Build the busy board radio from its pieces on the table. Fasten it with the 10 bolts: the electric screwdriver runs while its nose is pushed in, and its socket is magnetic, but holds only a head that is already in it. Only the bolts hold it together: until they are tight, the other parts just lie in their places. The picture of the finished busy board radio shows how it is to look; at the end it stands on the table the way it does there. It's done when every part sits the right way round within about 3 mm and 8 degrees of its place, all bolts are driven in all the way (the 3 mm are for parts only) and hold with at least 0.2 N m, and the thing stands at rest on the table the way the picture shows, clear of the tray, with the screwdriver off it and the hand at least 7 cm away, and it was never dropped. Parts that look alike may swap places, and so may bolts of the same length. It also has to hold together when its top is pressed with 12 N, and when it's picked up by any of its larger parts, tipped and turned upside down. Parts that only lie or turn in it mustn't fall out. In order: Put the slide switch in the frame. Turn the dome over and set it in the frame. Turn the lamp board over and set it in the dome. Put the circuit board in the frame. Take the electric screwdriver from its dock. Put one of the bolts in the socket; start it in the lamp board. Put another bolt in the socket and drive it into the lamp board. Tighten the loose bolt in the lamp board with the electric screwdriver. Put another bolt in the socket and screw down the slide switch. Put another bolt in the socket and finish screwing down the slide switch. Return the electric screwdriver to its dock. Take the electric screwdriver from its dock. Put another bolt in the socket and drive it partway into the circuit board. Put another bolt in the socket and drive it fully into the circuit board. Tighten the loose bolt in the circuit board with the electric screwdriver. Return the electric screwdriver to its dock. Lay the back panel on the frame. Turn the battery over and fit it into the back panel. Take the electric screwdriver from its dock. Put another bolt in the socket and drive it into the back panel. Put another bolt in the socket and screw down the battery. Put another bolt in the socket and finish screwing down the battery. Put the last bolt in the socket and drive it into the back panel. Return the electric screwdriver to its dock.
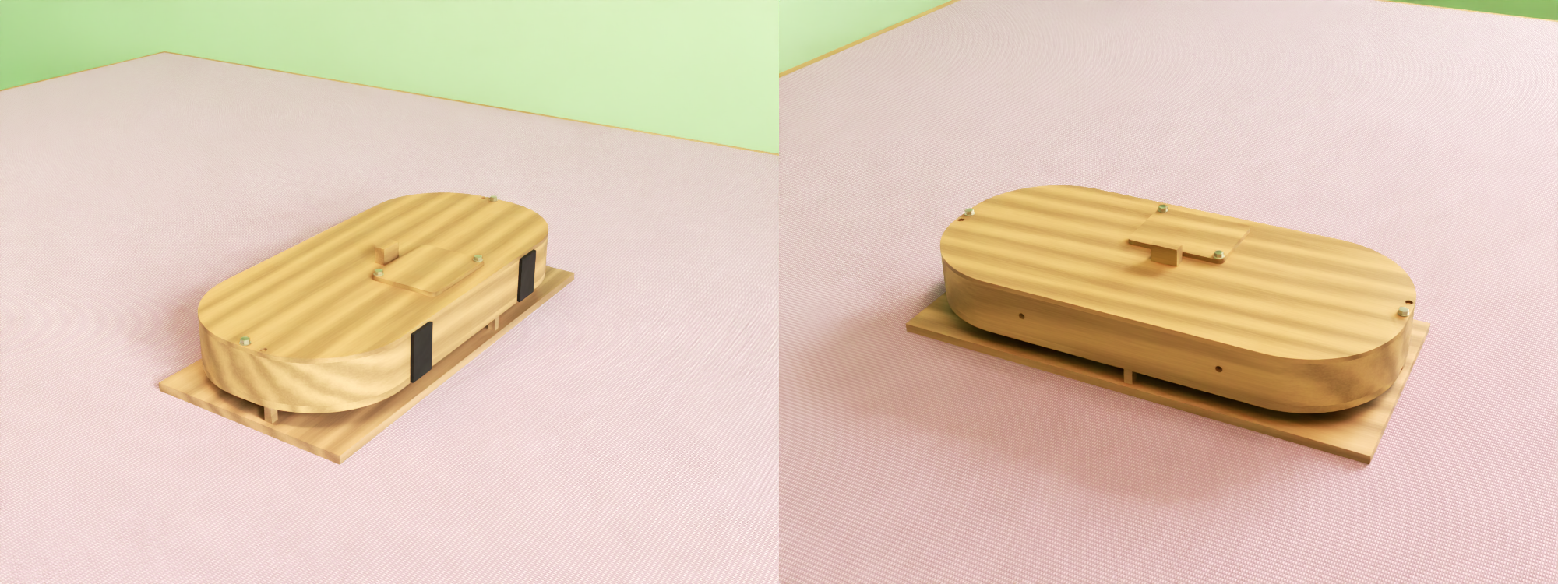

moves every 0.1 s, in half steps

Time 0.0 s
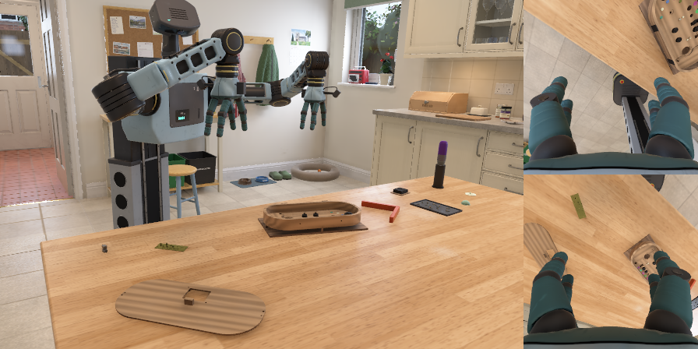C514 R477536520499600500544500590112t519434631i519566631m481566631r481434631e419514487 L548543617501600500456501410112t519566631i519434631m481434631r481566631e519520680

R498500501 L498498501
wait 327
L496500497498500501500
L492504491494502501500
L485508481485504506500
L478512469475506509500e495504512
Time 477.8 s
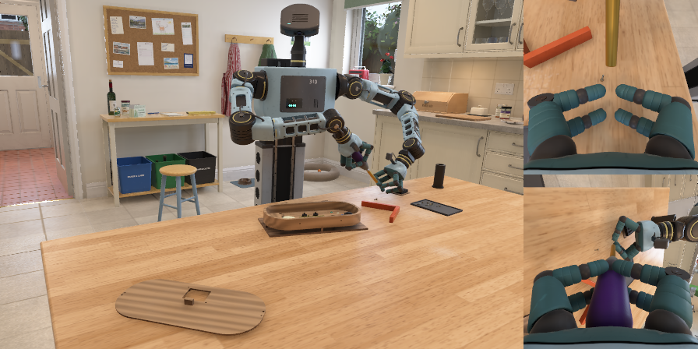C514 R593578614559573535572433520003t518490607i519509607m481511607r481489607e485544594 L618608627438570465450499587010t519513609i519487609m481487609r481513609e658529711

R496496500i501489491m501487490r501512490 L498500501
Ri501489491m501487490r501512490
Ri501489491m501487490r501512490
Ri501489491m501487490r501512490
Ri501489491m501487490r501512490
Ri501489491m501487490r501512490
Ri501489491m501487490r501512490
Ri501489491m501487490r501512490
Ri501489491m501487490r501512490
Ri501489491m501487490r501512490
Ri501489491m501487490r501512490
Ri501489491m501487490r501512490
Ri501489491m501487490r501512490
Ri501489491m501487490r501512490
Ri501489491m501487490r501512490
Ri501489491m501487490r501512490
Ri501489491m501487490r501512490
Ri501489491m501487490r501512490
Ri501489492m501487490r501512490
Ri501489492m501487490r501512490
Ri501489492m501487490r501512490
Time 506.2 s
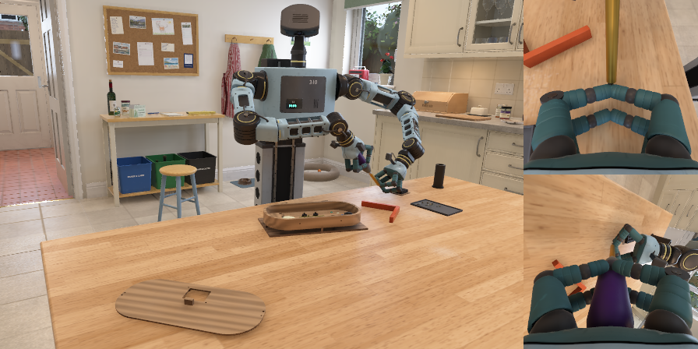C514 R597582615558574535549434557003t519491607i519509607m481511607r481489607e489544594 L619608627438571465451500587000t519504609i519496609m481494609r481506609e658530711

R498498501464458481500i501489491
R497498502491490496500i501489491
R497498502528534517500i501489491e502498499
R497498502560570533500i501489491
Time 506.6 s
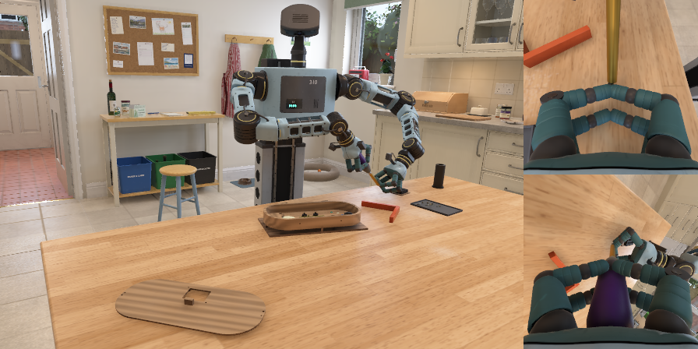C514 R596582615558574535548435559003t519491607i519509607m481511607r481489607e489544593 L618608627438571465451500587000t519504609i519496609m481494609r481506609e658530711

R497498502579592543500i501489491
R497496504586600546500i501489491
R497496504586600548500i501489491
R499496503577590544500i501489491
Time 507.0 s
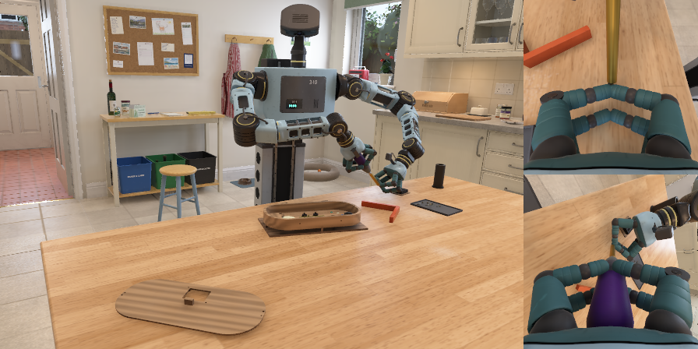C514 R597581616558572538580442486003t519491607i519509607m481511607r481489607e488546595 L618608627438571465451500587000t519504609i519496609m481494609r481506609e658530711

R499496503551560529500i501489491
R498498501517522509500i501489491
R498498501477476488500i501489491e502490495
R497498502452444472500i501489491
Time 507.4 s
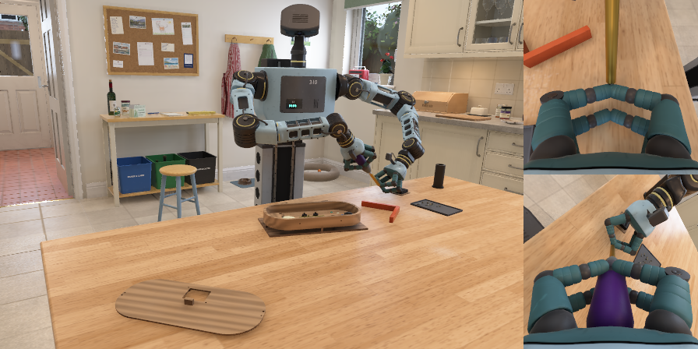C514 R597581617559572537581447474003t519491607i519509607m481511607r481489607e488547595 L618608627438571465451500587000t519504609i519496609m481494609r481506609e658530711

R497498502440430467500i501489491
R498498501446436469500i501489491
R498498501464458481500i501489491
R498498501i501489491
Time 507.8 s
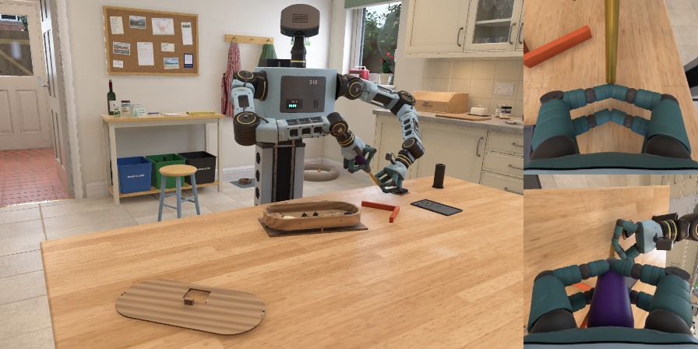C514 R597581616558573536572433518003t519491607i519509607m481511607r481489607e489545594 L619608627438571465451500587000t519504609i519496609m481494609r481506609e658530711

R497496499495494498500i501489491r501512491
Ri501489491r501512491
Ri501489491
Ri501489491
Rm501487489r501512490
Rm501487489r501512490
Ri501489491
Ri501489491
Ri501489491
Ri501489491
Ri501489491
R496496500i501489491
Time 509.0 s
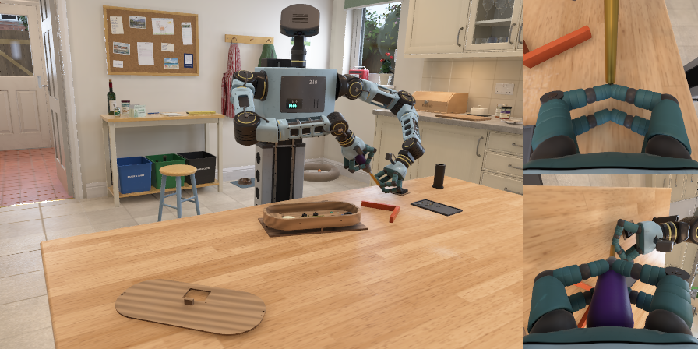C514 R597581616558573536572434520003t519491607i519509607m481511607r481489607e489545594 L618608627438571465451500587000t519504609i519496609m481494609r481506609e658530711

Ri501489491
Ri501489491
Ri501489491
Ri501489491
Ri501489491
Ri501489491
Ri501489491
Ri501489491
Ri501489491
R496496500i501489491
R490492499i501489491
R485488494i501489491
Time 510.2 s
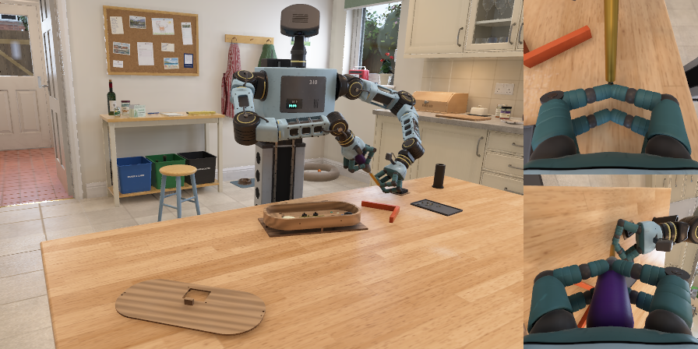C514 R596581616558573536572434520003t519491607i519509607m481511607r481489607e488545594 L619608627438571465451500587000t519504609i519496609m481494609r481506609e658530711

R482484492i501489491m501487490
R481480487i501489491m501487490
R482478485i501489491
R487480485i501489491
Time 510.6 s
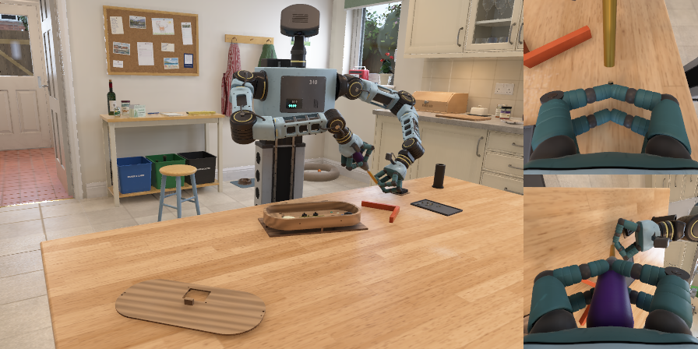C514 R594578614558573536572433520002t519491607i519509607m481511607r481489607e486544593 L618608627438571465451500587000t519504609i519496609m481494609r481506609e658530711

R489484488i501489491
R493490492i501489491
Ri501489491
Ri501489491
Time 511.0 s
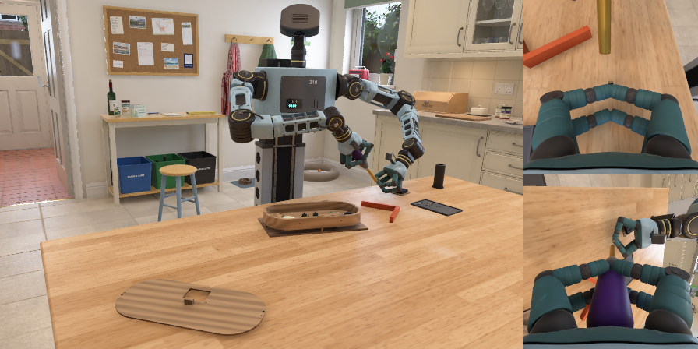C514 R593576612558573536572433520002t519491607i519509607m481511607r481489607e485543593 L618608627438571465451500587000t519504609i519496609m481494609r481506609e658530711

Ri501489491
Ri501489491
Ri501489491
Ri501489491
Ri501489491
Ri501489491
Ri501489491
R499500503i501489491
R502504508i501489491
R510514513i501489491
R514520517i501489491
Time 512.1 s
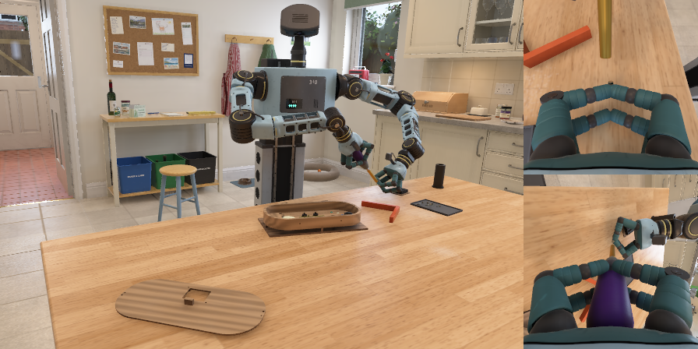C514 R593577612558573536572434520002t519491607i519509607m481511607r481489607e486543593 L618608627439571465451500587000t519504609i519496609m481494609r481506609e658530711

R514522517i501489491
R512516516i501489491
R504510511i501489491m501487489r501512490
R500504509i501489491m501487489r501512490
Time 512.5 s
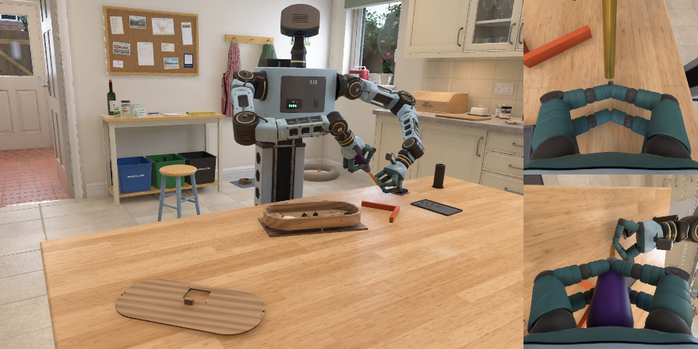C514 R596581615558573536572434520002t519491607i519509607m481511607r481489607e488545594 L619608627439571465451500587000t519504609i519496609m481494609r481506609e658530711

R498502505i501489491m501487489r501512490
R498500505499498498500i501489491m501487489r501512490
R499498503482480489500i501489491r501512490
R498498501461454476500i501489491r501512490
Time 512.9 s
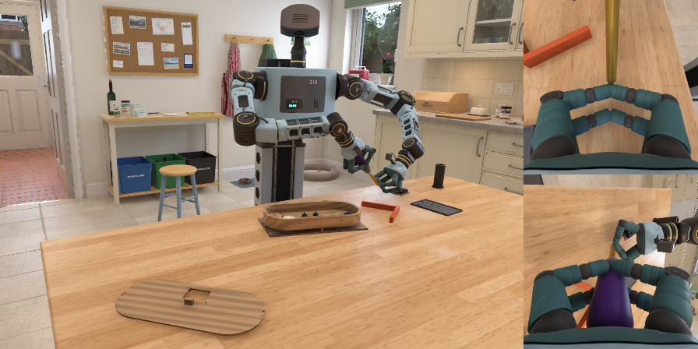C514 R596582616558573536570433523002t519491607i519509607m481511607r481489607e488545594 L618608627439571465451500587000t519504609i519496609m481494609r481506609e658530711

R498498501445434467500i501489491r501512490e502486492
R498498501440430467500i501489491r501512490
R498498501454446475500i501489491r501512490
Ri501489491r501512490
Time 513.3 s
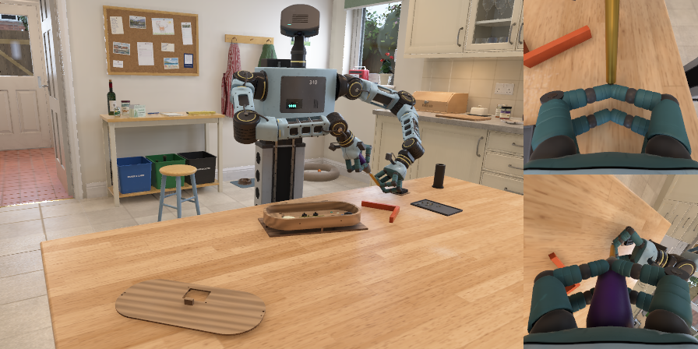C514 R597582615558574535545436562002t519491607i519509607m481511607r481489607e489543593 L618608627439571465451500587000t519504609i519496609m481494609r481506609e658530711

R498498501510512506500i501489491r501512490
R499498503546554525500i501489491m501487490
R499498503571584540500i501489491m501487490r501512490 Li500502498
R497498504584598547500i501489491r501512490
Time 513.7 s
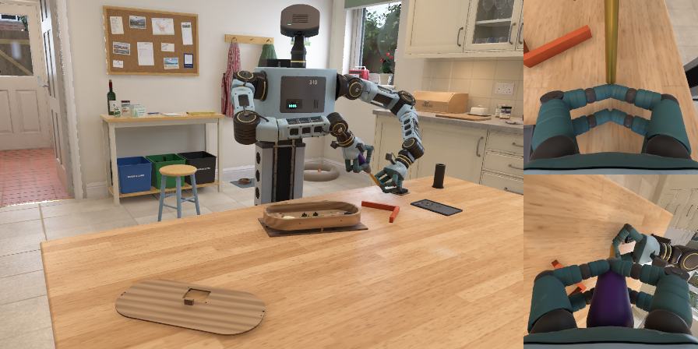C514 R597582615558574535553433552002t519491607i519509607m481511607r481489607e489544594 L619608627439571465451500587000t519504609i519496609m481494609r481506609e658530711

R497498502585600549500i501489491r501512490 Li500503498
R497496502585600549500i501489491r501512490e497512506
R497496502564576537500i501489491r501512490
R497496502537544521500i501489491r501512490
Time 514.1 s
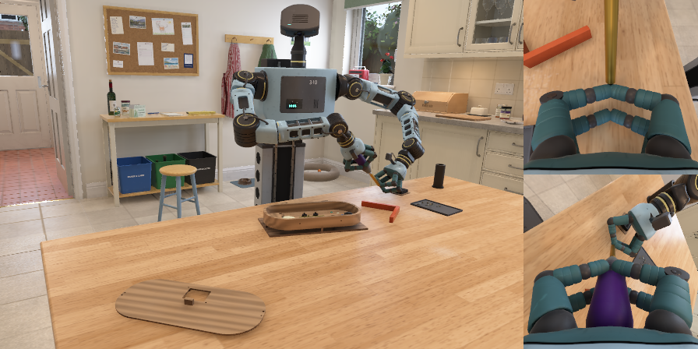C514 R597581616558572538581449471002t519491607i519509606m481511607r481489607e489547595 L618608627438571465451500587000t519504609i519495608m481494609r481506609e658530711

R497498502496496497500i501489491r501512490
R498498501462458478500i501489491r501512490
R498500501443434468500i501489491r501512490
R498500501439428465500i501489491r501512490
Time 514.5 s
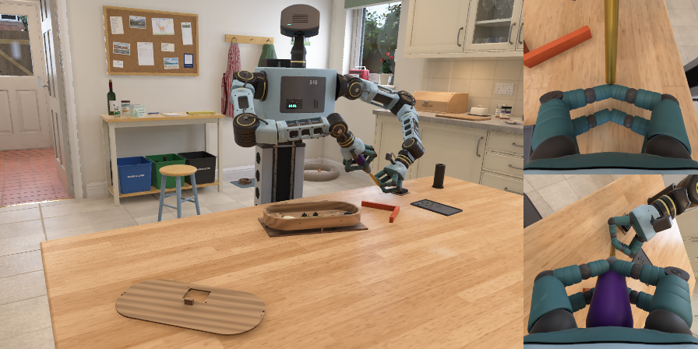C514 R597581616559572537581444481002t519491607i519509606m481511607r481489607e489546595 L618608627439571465451500587000t519504609i519495608m481494609r481506609e658530711

R498498501454446475500i501490491m501487490r501512490
R498498501473470485500i501490491m501487490r501512490
R497496499i501489491m501487490r501512490
Ri501489491m501487490r501512490
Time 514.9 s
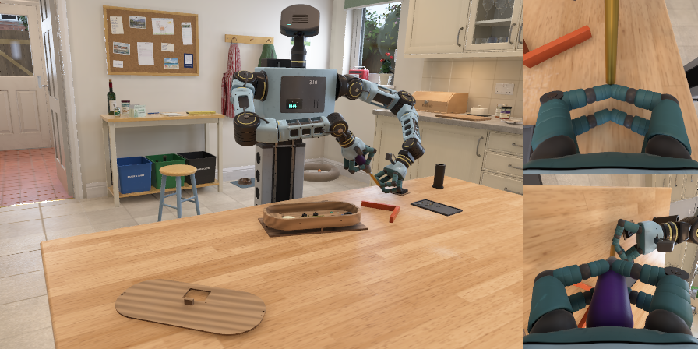C514 R597582616558573536572433520002t519491607i519509606m481511607r481489607e489546594 L619608627438571465451500587000t519504609i519496608m481494609r481506609e658530711

R495496498i501490491r501512490
R496496500i501490491r501512490
Ri501490491r501512490
Ri501490491m501487490r501512490
Ri501490491m501487490r501512490
Ri501490491m501487490r501512490
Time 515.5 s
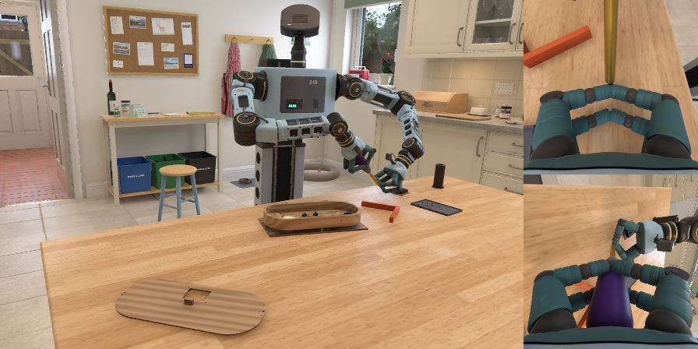C514 R596581616558573536572433520002t519491607i519509606m481511607r481489607e489545594 L618608627438571465451500587000t519504609i519496608m481494609r481506609e658530711

Ri501490491m501487490r501512490
Ri501490491m501487490r501512490
Ri501490491m501487490r501512490
Ri501490491m501487490r501512490
R497496502i501490492m501487490r501512490
Ri501490492m501487490r501512490
Ri501490491m501487490r501512490
Ri501490491m501487490r501512490
Ri501490491m501487490r501512490
Ri501490492m501487490r501512490
Ri501490492m501487490r501512490
Ri501490492m501487490r501512490
Ri501490492m501487490r501512490
R496496500i501490492m501487490r501512490
R495492498i501490492m501487490r501512490
R491488496i501490492m501487490r501512490
R487484493i501490492m501487490r501512490
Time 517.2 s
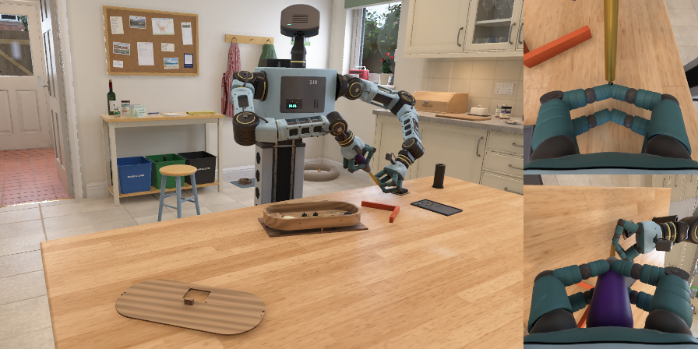C514 R596581615558573536572433520002t519491607i519509606m481511607r481489607e488545594 L618608627438571465451500587000t519504609i519496608m481494609r481506609e658530711

R482482489i501490492m501487490r501512490
R482480485i501490492m501487490r501512490
R481480483i501490492m501487490r501512490
R486484487i501490492m501487490r501512490
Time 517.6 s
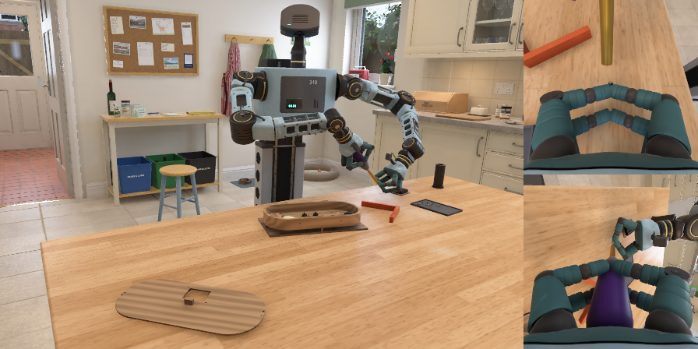C514 R594578613558573536572433520002t519491607i519509606m481511607r481489607e486544593 L618608627438571465451500587000t519504609i519496608m481494609r481506609e658530711

R491488491i501490492m501487490r501512490
Ri501490492m501487490r501512490
Ri501490492m501487490r501512490
Ri501490492m501487490r501512490
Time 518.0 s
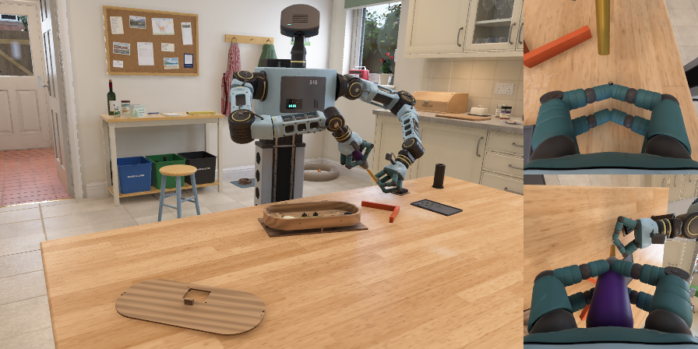C514 R593576612558573536572433520002t519491607i519509606m481511607r481489607e485543593 L618608627438571465451500587000t519504609i519496608m481494609r481506609e658530711

Ri501490492m501487490r501512490
Ri501490492m501487490r501512490
Ri501490492m501487490r501512490
Ri501490492m501487490r501512490
Ri501490492m501487490r501512490
Ri501490492m501487490r501512490
R497500504i501490492m501487490r501512490
R502504508i501490492m501487490r501512490
R505510513i501490492m501487490r501512490
R510516517i501490492m501487490r501512490e514502504
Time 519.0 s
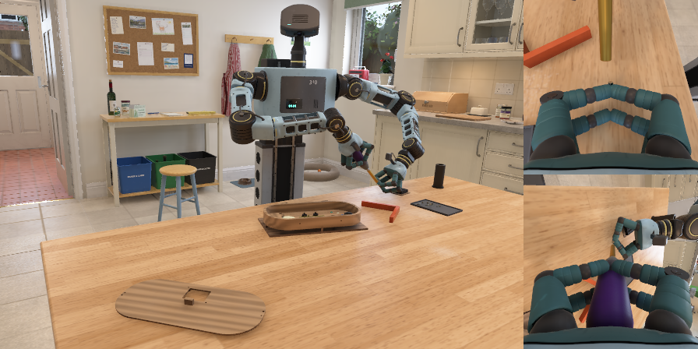C514 R594578613558573536572433520002t519491607i519509606m481511607r481489607e486544593 L618608627439571465451500587000t519504609i519496608m481494609r481506609e658530711

R511518519i501490492m501487490r501512490
R513516518i501490492m501487490r501512490
R508510514i501490492m501487490r501512490
R504506507i501490492m501487490r501512490
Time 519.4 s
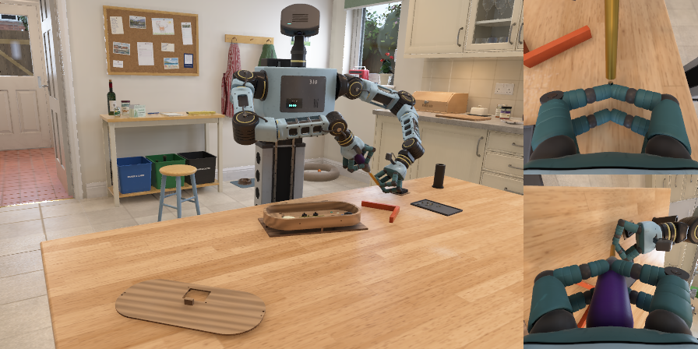C514 R596581615558573536572433520002t519491607i519509606m481511607r481489607e488545594 L618608627438571465451500587000t519504609i519496608m481494609r481506609e658530711

Ri501490492m501487490r501512490
R501500502i501490492m501487490r501512490
R499500503489486492500i501490492m501487490r501512490
R499500503466458480500i501490492m501487490r501512490
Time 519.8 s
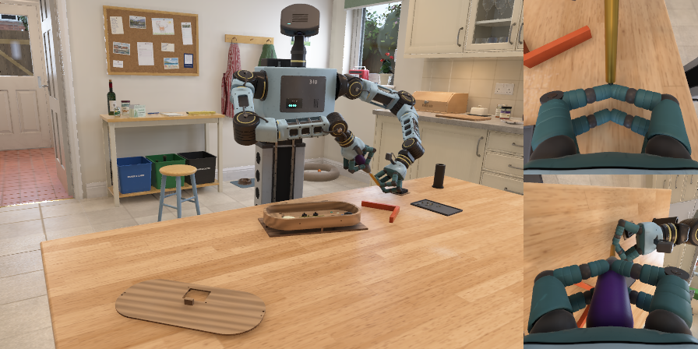C514 R596581616558573536571433522002t519491607i519509606m481511607r481489607e488545594 L618608627439571465451500587000t519504609i519496608m481494609r481506609e658530711

R498500501447438470500i501490492m501487490r501512490
R497498499439430465500i501490492m501487490r501512490
R498498501450442473500i501490492m501487490r501512490
R498498501470466483500i501490492m501487490r501512490
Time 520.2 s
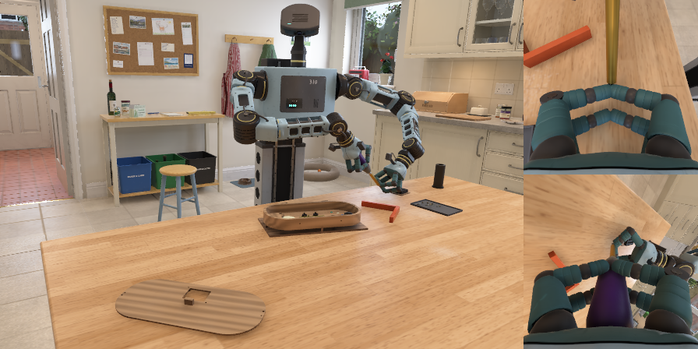C514 R597582615558574534540438567002t519491607i519509606m481511607r481489607e488544594 L618608627439571465451500587000t519504609i519496608m481494609r481506609e658530711

R499498503501504502500i501490492m501487490r501512490
R498498501538546522500i501490492m501487490r501512490e503502501
R498498501567578538500i501490492m501487490r501512490
R498498501583596545500m501487490
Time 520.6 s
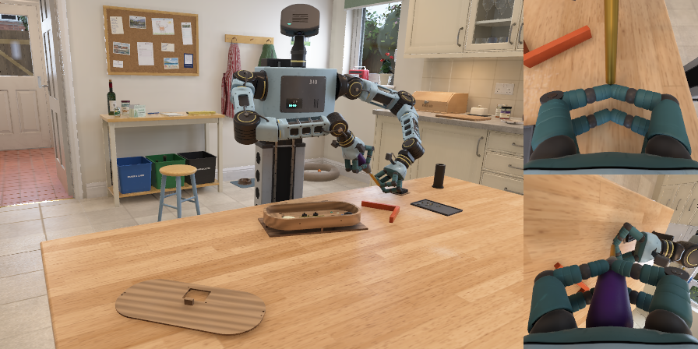C514 R597582615558574535557433547002t519491607i519509606m481511607r481489607e489544594 L618608627438571465451500587000t519504609i519496608m481494609r481506609e658530711

R497498504586600548500i501490492m501487490r501512490
R497498504586600548500i501490492m501487490r501512490
R497498502570582539500i501490492m501487490r501512490e498510505
R498498501543550524500i501490492m501487490r501512490
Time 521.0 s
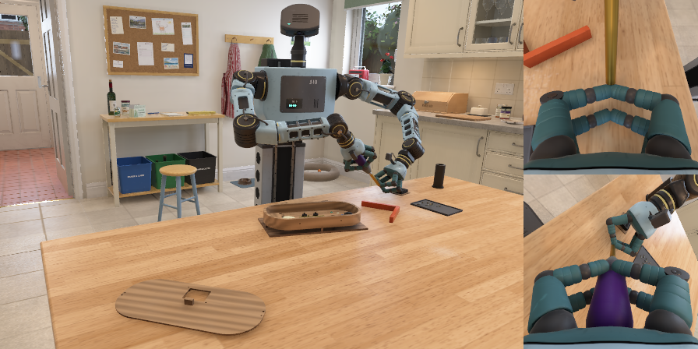C514 R597581616559571538581451468002t519491607i519509606m481511607r481489607e489547595 L618608627438571465451500587000t519504609i519495609m481494609r481506609e658530711

R497498499505506502500i501490492m501487490r501512490
R498498501469464481500i501490492m501487490r501512490 Lt500497498i500504497m500504497r500496497
R498498501446438469500i501490492m501487490r501512490 Li500503498m500504498
R498498501437430466500i501490492m501487490r501513490 L499498503
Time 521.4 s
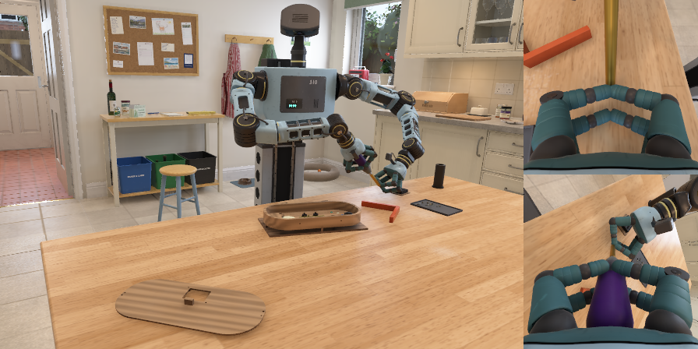C514 R597582616559572538580442485002t519491607i519509606m481511607r481489607e489547595 L618608627438571465451500587000t519504609i519495609m481494609r481505609e658530711

R498498501449442474500i501490492m501487490r501513490
R497496502471466484500i501490492m501487490r501512490
R496496500487486493500i501490492m501487490r501513489
R496494500i501490492m501487490r501513489 Li500504497m500504497
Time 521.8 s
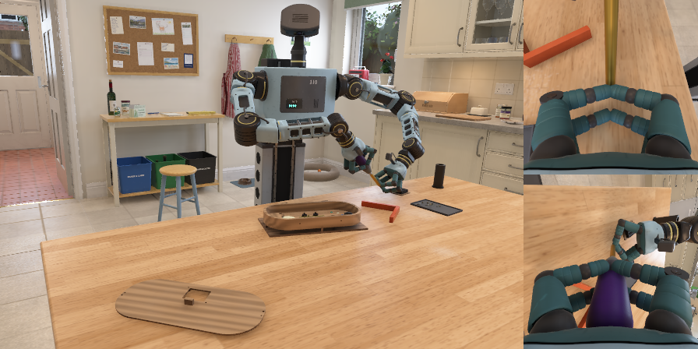C514 R597582616558573536572433520002t519491607i519509606m481511607r481489607e489546594 L619608627438571465451500587000t519504609i519495609m481494609r481505609e658530712

R495494498i501490492m501487490r501513489
R496494500i501490492m501487490r501513489
Ri501490492m501487490r501513489
Ri501490492m501487490r501513489
Ri501490492m501487490r501513489
Ri501490492m501487490r501513489
Ri501490492m501487490r501513489
Ri501490492m501487490r501513489
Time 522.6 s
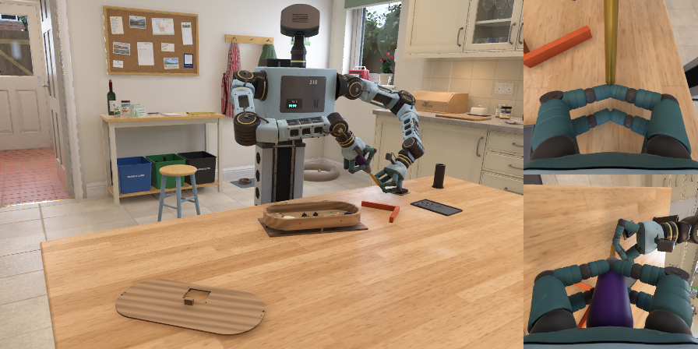C514 R597582616558573536572433520002t519491607i519509606m481511607r481489607e489545594 L619608627439571465451500587000t519504609i519495609m481494609r481506609e658530711

Ri501490492m501487490r501513489 L498500501t500498499i500503498m500503498r500497498
Ri501490492m501487490r501513489 Lt500499499i500501499m500501499r500499499
Ri501490492m501487490r501513489 Lt500501500i500499500m500499500r500501500
Ri501490492m501487490r501513489 Lt500503500i500497500m500497500r500503500
Ri501490492m501487490r501513489 Lt500505500i500495500m500495500r500505500
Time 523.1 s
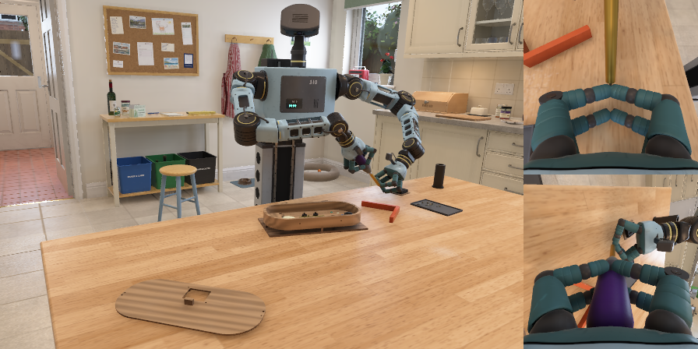C514 R597581616558573536572433520002t519491607i519509606m481511607r481489607e489545594 L619608627439571465451500587000t519505609i519494609m481492609r481507609e658530711

Ri501490492m501487490r501513489 L497498502t500508500i500493500m500495500r500506500
Ri501490492m501487490r501513489
Ri501490492m501487490r501513489
Ri501490492m501487490r501513489
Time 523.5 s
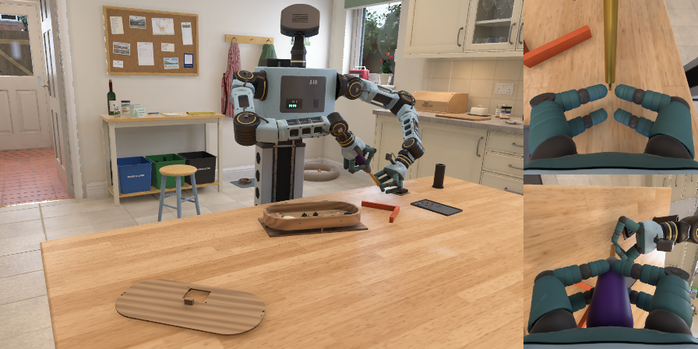C514 R597581616558573536572433520002t519491607i519509606m481511607r481489607e489545594 L619608627439571465451500587009t519513609i519488609m481488609r481513609e658530712

R492492498i501490492m501487490r501513489
R486486496i501490492m501487490r501513489
R482480492i501490492m501487490r501513489
R482480492i501490492m501487490r501513489
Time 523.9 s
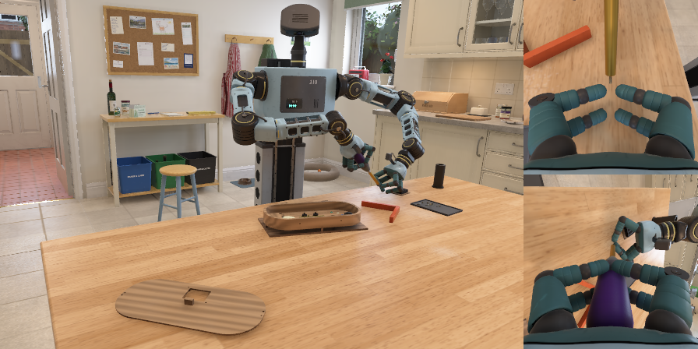C514 R595580615558573536572433520002t519491607i519509606m481511607r481489607e487545594 L619608627438571465451500587009t519513609i519488609m481487609r481513609e658530712

R487484493i501490492m501487490r501513489
R492490498i501490492m501487490r501513489
Ri501490492m501487490r501513489
Ri501490492m501487490r501513489
Ri501490492m501487490r501513489
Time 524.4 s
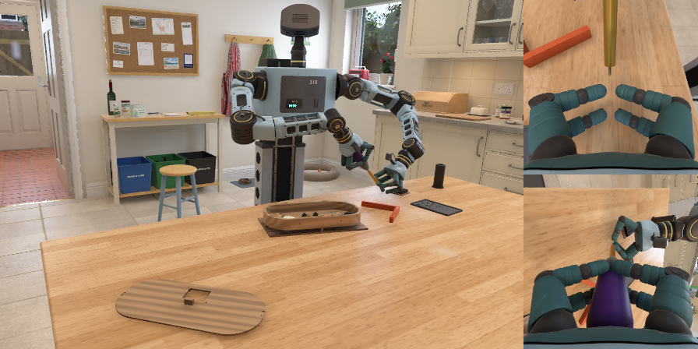C514 R594578614558573536572433520002t519491607i519509606m481511607r481489607e486544593 L618608627438571465451500587009t519513609i519487609m481487609r481513609e658530712

Ri501490492m501487490r501513489
Ri501490492m501487490r501513489
Ri501490492m501487490r501513489
Ri501490492m501487490r501513489
Ri501490492m501487490r501513489
Ri501490492m501487490r501513489
Ri501490492m501487490r501513489
Ri501490492m501487490r501513489
Ri501490492m501487490r501513489
Ri501490492m501487490r501513489
Ri501490492m501487490r501513489
Ri501490492m501487490r501513489
Ri501490492m501487490r501513489
Ri501490492m501487490r501513489
Ri501490492m501487490r501513489
Ri501490492m501487490r501513489
Ri501490492m501487490r501513489
Ri501490492m501487490r501513489
Ri501490492m501487490r501513489
Ri501490493m501487490r501513489
Ri501490493m501487490r501513489
Ri501490493m501487490r501513489
Ri501490492m501487490r501513489
Ri501490492m501487490r501513489
Ri501490492m501487490r501513489
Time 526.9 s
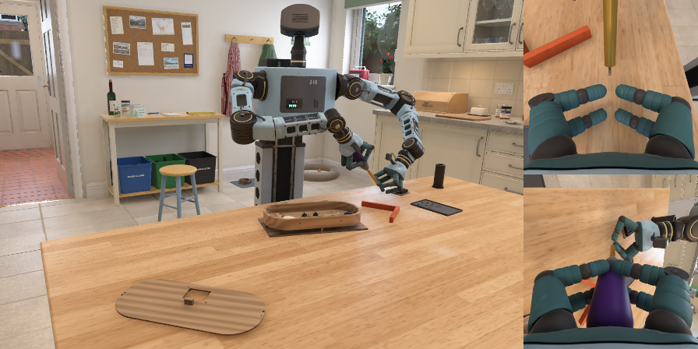C514 R594578614558573536572433520002t519491607i519509607m481511607r481489607e486544593 L619608627438571465451500587009t519513609i519487609m481487609r481513609e658530712

Ri501490492m501487490r501513489
Ri501490492m501487490r501513489
Ri501490492m501487490r501513489
Ri501490492m501487490r501513489
Ri501490492m501487490r501513488
Ri501490492m501487490r501513488
Ri501490492m501487490r501513489
Ri501490492m501487490r501513489
Ri501490492m501487490r501513489
Ri501490492m501487490r501513489
Ri501490492m501487490r501513489
Ri501490492m501487490r501513489
R496496500i501490492m501487490r501513489
R490490494501502502500i501490492m501487490r501513489 L504494503
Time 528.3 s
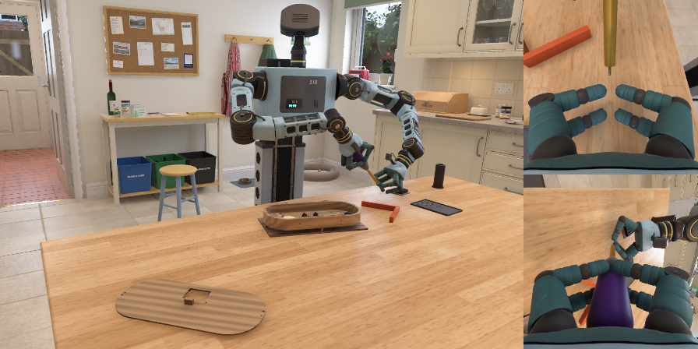C514 R594578614558573536572433520002t519491607i519509607m481511607r481489607e486544593 L619608627438571465451500587009t519513609i519488609m481487609r481513609e658530712

R482482485501504506500i501490492m501487490r501513489 L512488505503498498500i500501500m500501499r500499499
R469468469502508512500i501490492m501487490r501513489 L531482501508496493500t500499500m500501500r500499500
R456456454502514520500i501490492m501487490r501513489e482458480 L546480497515492487500
R438446439503520526500i501490492m501487490r501513489 L566482483524486477500
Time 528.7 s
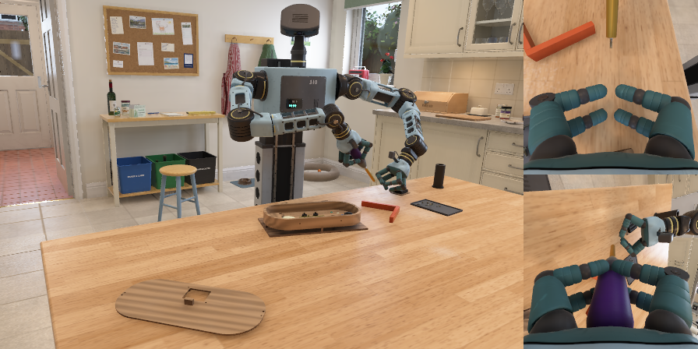C514 R591575611556575535575436517002t519491607i519509607m481511607r481489607e484541592 L622606627440573466449499586008t519512609i519488609m481488609r481512609e659526711

R428442428503522530500i501490492m501487490r501513489 L580488476531480469500
R422452418503524535500i501490492m501487490r501513489 L593492469536474462500
R422464411502526536500i501490492m501487490r501513489 L599496465540470457500
R416482407501528534500i501490492m501487490r501513489 L602494461541468454500
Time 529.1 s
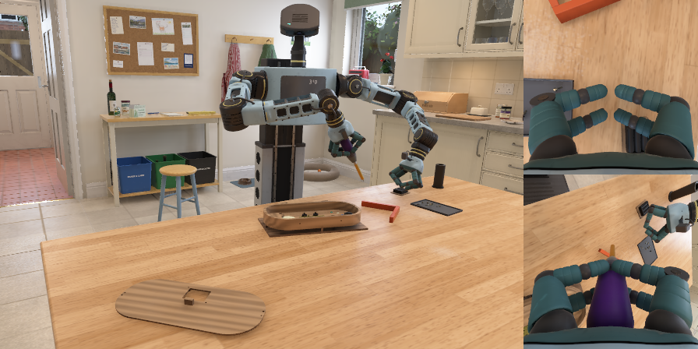C514 R577566596544585529588453503002t519491607i519509607m481511607r481489607e478532588 L639605622461589477437493578007t519512609i519488609m481488609r481512609e659530707

R410492406498528533500i501490492m501487490r501513489 L600494458538468453500
R409496407498530533500i501490492m501487490r501513489e468464495 L589500462532470455500
R413496407496530534500i501490492m501487490r501513489 L572508469528474459500
R414494408495530532500i501490492m501487490r501513489 L554518477521480468500
